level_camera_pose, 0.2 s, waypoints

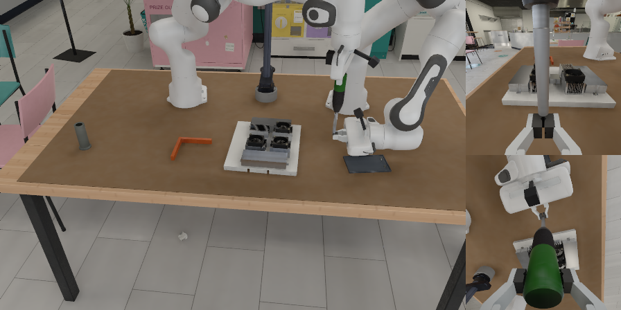R 332 612 1260, 2 100 0, -40 1 -91, 37. L 341 837 1262, -99 1 13, 13 1 99, 3. Camera 939, -2 59 81, 100 3 0
R583653565502600500460501409037 L585709566401501513513501599003

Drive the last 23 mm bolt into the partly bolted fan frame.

R583653565502600500474500403000 L585709566401501513513501599004
